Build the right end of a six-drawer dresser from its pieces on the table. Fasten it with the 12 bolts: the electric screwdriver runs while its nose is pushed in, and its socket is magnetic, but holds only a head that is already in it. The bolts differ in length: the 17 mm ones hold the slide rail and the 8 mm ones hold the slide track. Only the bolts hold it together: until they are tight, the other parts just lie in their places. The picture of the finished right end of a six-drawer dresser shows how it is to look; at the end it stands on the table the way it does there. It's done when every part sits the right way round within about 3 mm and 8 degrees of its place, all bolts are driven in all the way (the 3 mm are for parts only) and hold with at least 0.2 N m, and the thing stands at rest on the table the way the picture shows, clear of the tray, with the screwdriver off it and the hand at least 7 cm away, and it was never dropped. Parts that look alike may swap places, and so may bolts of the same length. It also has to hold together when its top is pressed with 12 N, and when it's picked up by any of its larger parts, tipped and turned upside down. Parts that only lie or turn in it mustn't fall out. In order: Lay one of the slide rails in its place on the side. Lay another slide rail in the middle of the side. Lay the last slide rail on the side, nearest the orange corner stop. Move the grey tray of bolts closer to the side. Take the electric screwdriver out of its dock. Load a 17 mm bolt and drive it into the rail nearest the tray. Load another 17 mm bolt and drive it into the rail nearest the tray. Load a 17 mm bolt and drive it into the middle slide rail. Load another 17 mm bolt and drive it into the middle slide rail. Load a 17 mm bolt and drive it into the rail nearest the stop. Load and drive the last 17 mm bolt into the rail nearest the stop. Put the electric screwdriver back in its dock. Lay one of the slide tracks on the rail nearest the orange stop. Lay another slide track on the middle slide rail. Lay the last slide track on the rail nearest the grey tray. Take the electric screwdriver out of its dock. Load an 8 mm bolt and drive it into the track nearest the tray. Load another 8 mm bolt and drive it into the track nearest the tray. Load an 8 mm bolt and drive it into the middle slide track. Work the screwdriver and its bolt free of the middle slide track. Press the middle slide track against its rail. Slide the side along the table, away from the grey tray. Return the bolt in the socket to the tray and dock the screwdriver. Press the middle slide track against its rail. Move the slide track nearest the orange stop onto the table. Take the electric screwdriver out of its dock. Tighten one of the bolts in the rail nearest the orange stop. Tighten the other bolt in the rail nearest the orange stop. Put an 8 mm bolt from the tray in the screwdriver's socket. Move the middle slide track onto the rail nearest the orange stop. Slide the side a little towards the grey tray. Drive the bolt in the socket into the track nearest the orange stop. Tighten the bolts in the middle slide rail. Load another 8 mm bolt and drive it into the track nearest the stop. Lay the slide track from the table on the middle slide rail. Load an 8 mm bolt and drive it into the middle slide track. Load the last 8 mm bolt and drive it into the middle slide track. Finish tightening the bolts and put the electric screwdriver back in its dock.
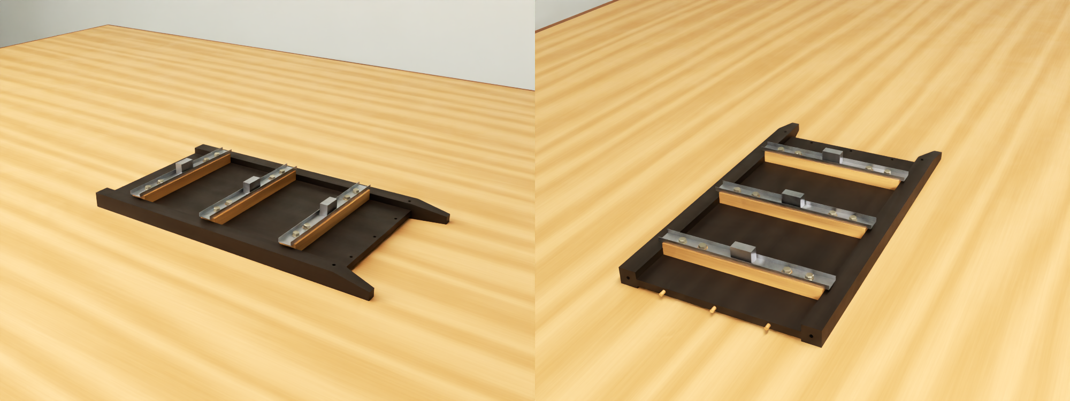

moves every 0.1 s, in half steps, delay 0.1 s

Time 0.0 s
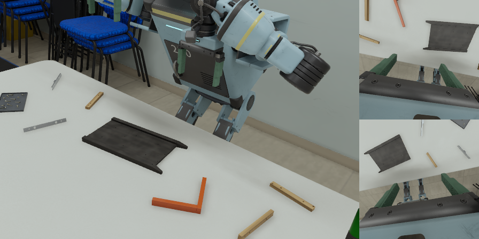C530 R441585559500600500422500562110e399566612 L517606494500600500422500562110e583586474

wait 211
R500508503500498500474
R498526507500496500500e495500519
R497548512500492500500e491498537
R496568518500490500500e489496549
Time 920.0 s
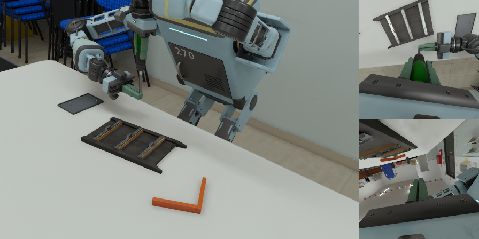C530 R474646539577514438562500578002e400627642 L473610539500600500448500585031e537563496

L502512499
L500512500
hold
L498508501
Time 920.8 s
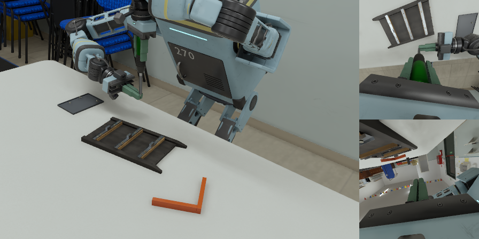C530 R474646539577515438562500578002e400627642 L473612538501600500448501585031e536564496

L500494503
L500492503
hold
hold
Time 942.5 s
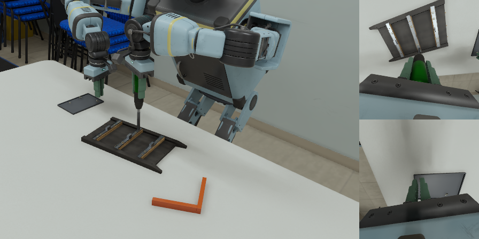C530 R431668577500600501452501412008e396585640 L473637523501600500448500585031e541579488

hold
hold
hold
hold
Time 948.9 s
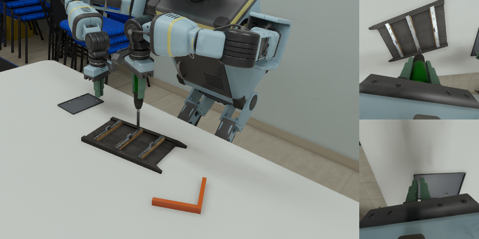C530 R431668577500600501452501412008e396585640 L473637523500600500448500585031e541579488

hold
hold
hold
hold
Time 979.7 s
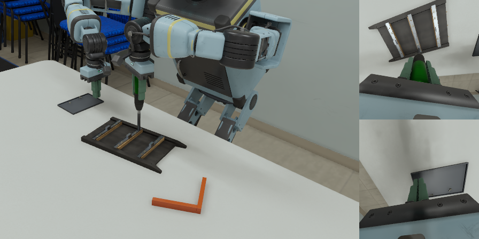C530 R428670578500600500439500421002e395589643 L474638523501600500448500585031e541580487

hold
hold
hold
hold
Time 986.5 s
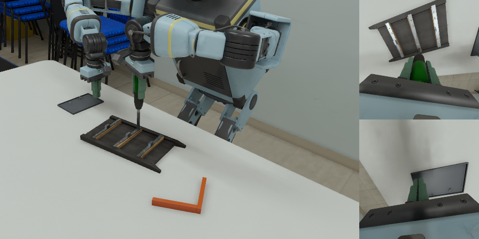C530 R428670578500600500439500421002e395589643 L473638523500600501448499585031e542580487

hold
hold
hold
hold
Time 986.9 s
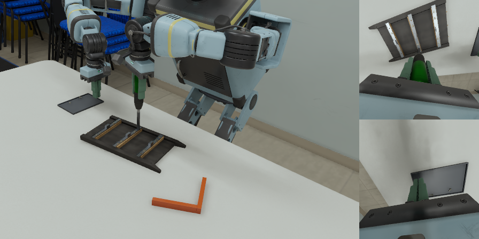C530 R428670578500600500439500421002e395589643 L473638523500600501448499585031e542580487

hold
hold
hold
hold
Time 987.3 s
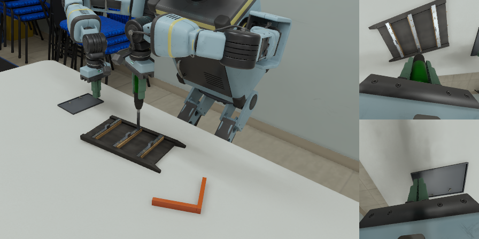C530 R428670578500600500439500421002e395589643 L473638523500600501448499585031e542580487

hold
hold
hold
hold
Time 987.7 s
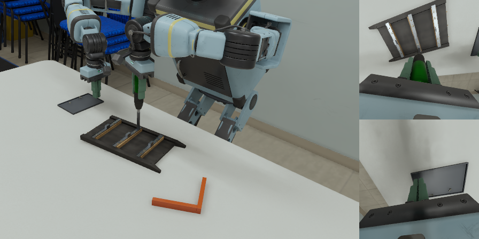C530 R428670578500600500439500421002e395589643 L473638523500600501448499585031e542580487

hold
hold
hold
hold
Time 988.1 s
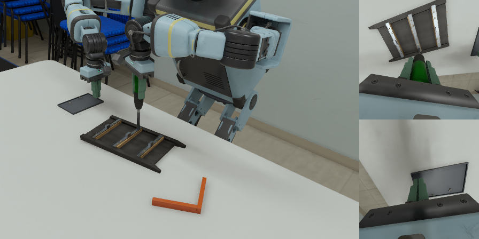C530 R428670578500600500439500421002e395589643 L473638523500600501448499585031e542580487

hold
hold
hold
hold
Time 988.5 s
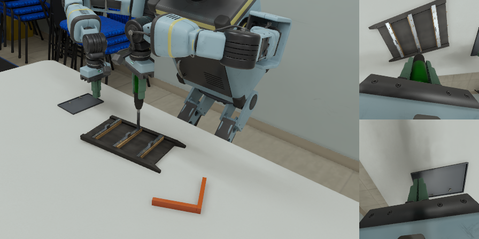C530 R428670578500600500439500421002e395589643 L473638523500600501448499585031e542580487

hold
hold
hold
hold
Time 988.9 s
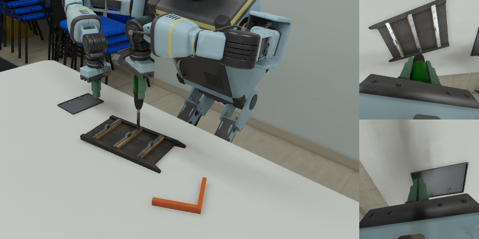C530 R428670578500600500439500421002e395589643 L473638523500600501448499585031e542580487

hold
hold
hold
hold
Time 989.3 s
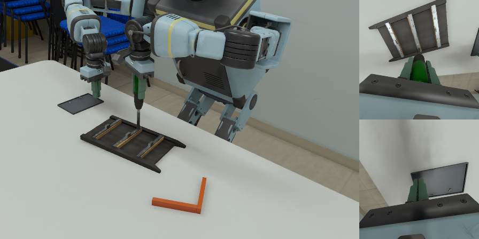C530 R428670578500600500439500421002e395589643 L473638523500600501448499585031e542580487

hold
hold
hold
hold
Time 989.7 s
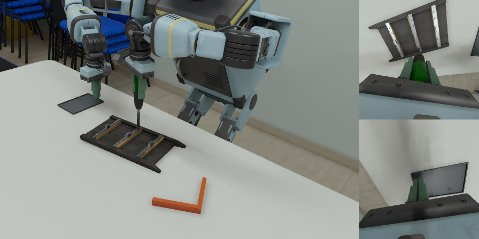C530 R428670578500600500439500421002e395589643 L473638523500600501448499585031e542580487

hold
hold
hold
hold
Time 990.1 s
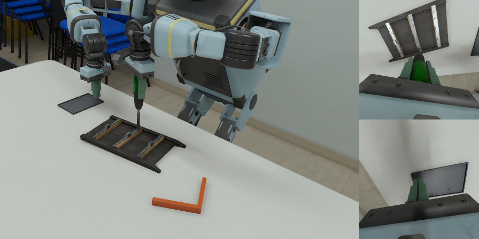C530 R428670578500600500439500421002e395589643 L473638523500600501448499585031e542580487

hold
hold
hold
hold
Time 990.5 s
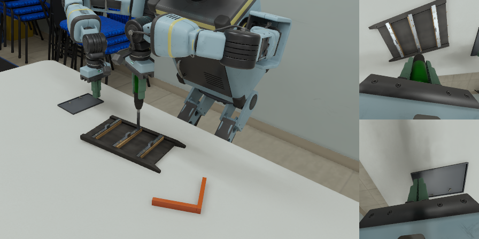C530 R428670578500600500439500421002e395589643 L473638523500600501448499585031e542580487

hold
hold
hold
hold
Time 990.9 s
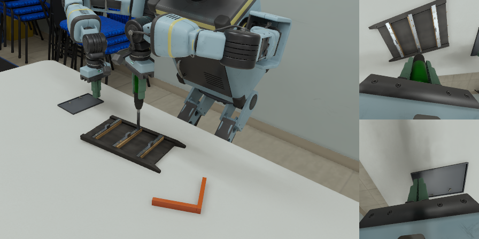C530 R428670578500600500439500421002e395589643 L473638523500600501448499585031e542580487

hold
hold
hold
hold
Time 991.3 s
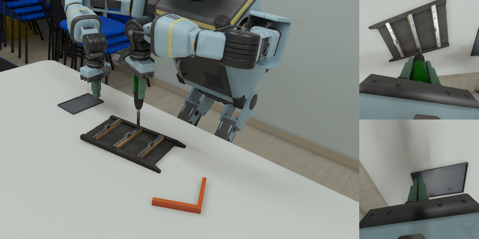C530 R428670578500600500439500421002e395589643 L473638523500600501448499585031e542580487

hold
hold
hold
hold
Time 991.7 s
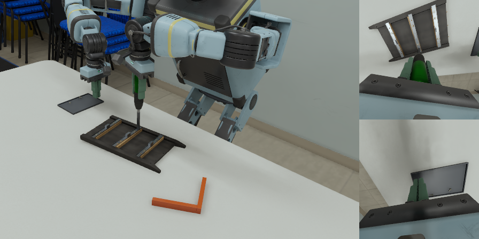C530 R428670578500600500439500421002e395589643 L473638523500600501448499585031e542580487

hold
hold
hold
hold
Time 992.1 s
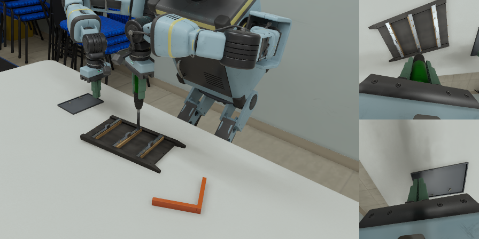C530 R428670578500600500439500421002e395589643 L473638523500600501448499585031e542580487

L503498500
L502500499
hold
hold
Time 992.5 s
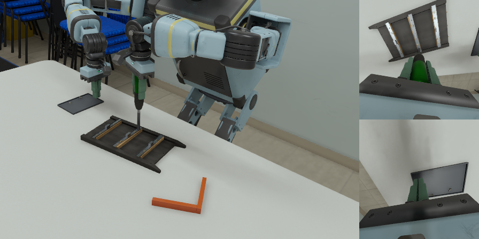C530 R428670578500600500439500421002e395589643 L474638523500600501448499585031e542580487

L500500500
hold
L500500500
hold
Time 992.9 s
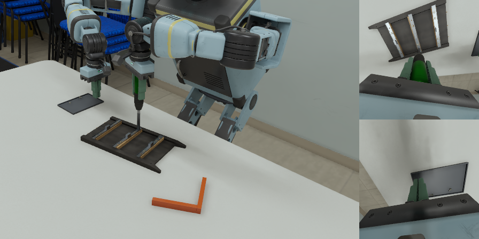C530 R428670578500600500439500421002e395589643 L473638523500600500448500585031e542580487

hold
hold
hold
hold
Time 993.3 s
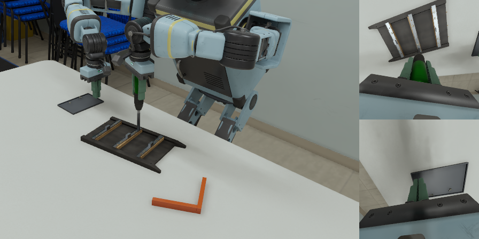C530 R428670578500600500439500421002e395589643 L473638523500600500448500585031e542580487

hold
hold
hold
hold
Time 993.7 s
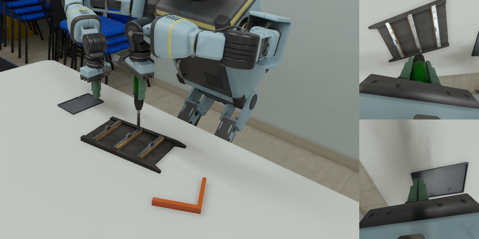C530 R428670578500600500439500421002e395589643 L473638523500600500448500585031e542580487

hold
hold
hold
hold
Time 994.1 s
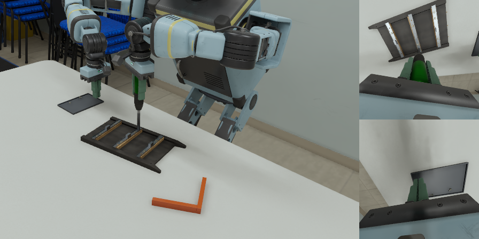C530 R428670578500600500439500421002e395589643 L473638523500600500448500585031e542580487

hold
hold
hold
hold
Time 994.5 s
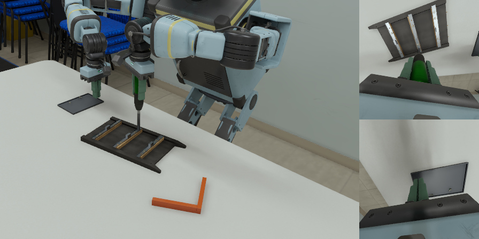C530 R428670578500600500439500421002e395589643 L473638523500600500448500585031e542580487

hold
hold
hold
hold
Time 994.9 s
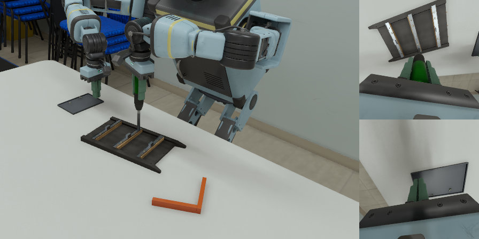C530 R428670578500600500439500421002e395589643 L473638523500600500448500585031e542580487

hold
hold
hold
hold
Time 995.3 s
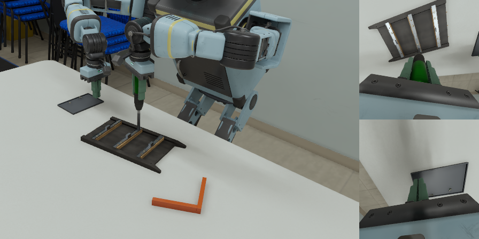C530 R428670578500600500439500421002e395589643 L473638523500600500448500585031e542580487

hold
hold
hold
hold
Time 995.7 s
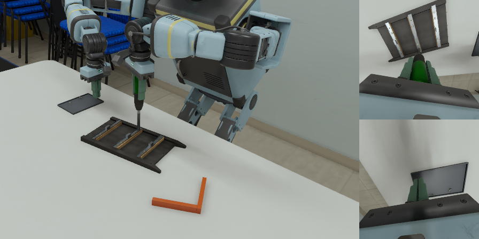C530 R428670578500600500439500421002e395589643 L473638523500600500448500585031e542580487

hold
hold
hold
hold
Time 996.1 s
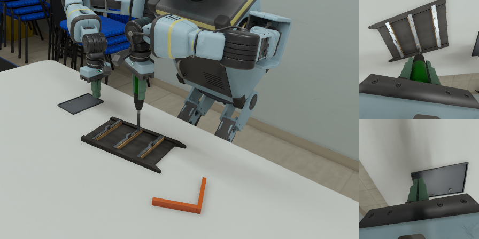C530 R428670578500600500439500421002e395589643 L473638523500600500448500585031e542580487

hold
hold
hold
hold
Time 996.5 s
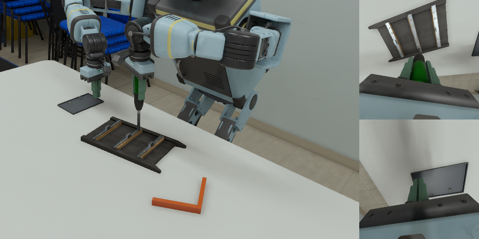C530 R428670578500600500439500421002e395589643 L473638523500600500448500585031e542580487

hold
hold
hold
hold
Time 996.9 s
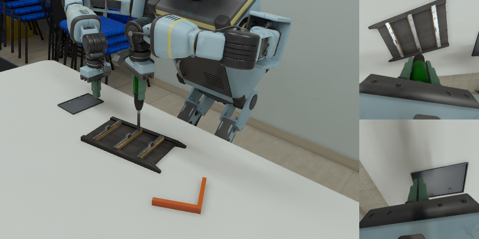C530 R428670578500600500439500421002e395589643 L473638523500600500448500585031e542580487

hold
hold
hold
hold
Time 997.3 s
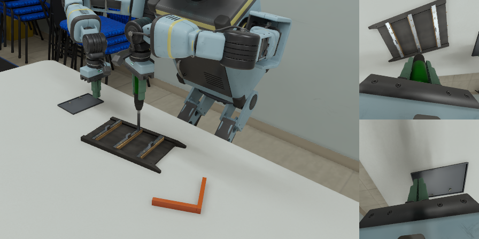C530 R428670578500600500439500421002e395589643 L474638523500600500448500585031e542580487

hold
hold
hold
hold
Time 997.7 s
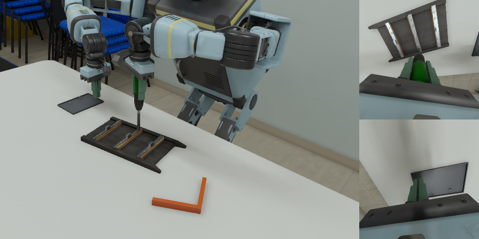C530 R428670578500600500439500421002e395589643 L473638523500600500448500585031e542580487

hold
hold
hold
hold
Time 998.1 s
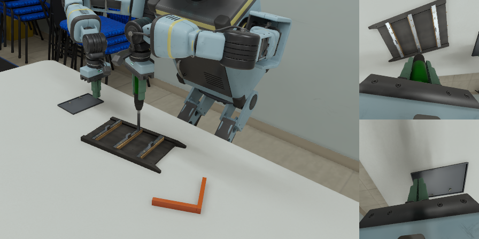C530 R428670578500600500439500421002e395589643 L473638523500600500448500585031e542580487

hold
hold
R500506500
R500518500
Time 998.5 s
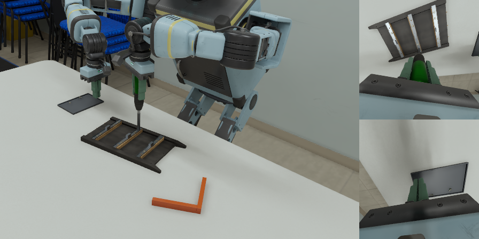C530 R428670578500600500439500421002e395589643 L474638523500600500448500585031e542580487

R500522500
R500520500
R502512499500500500515
R502506499500500500507
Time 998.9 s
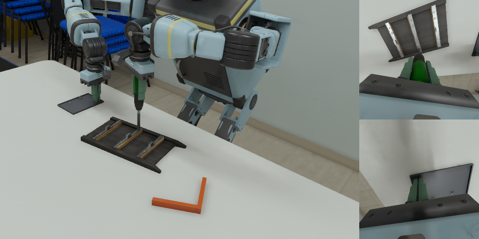C530 R428674578500600501439500421003e395591642 L473638523500600500448500585031e542580487

hold
hold
hold
hold
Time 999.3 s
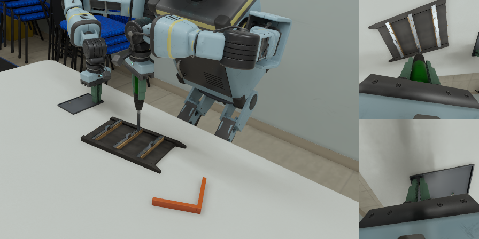C530 R428674578500600500439500421008e395592642 L474638523500600500448500585031e542580487

R500492500
R500480500
R506464495
R516452488
